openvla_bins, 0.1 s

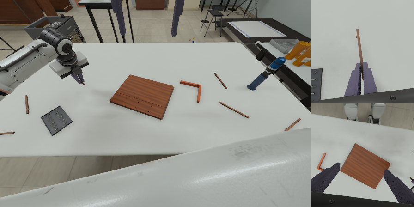R -17 -192 267, -3 61 79, -100 0 -3, 121. L -414 -127 572, -35 29 89, 60 -65 46, 7. Base. Head -12 55. Camera 485, 0 -57 -82

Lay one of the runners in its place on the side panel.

129 129 133 125 132 135 235 137 129 127 129 135 141 0 128 128 128 128 128
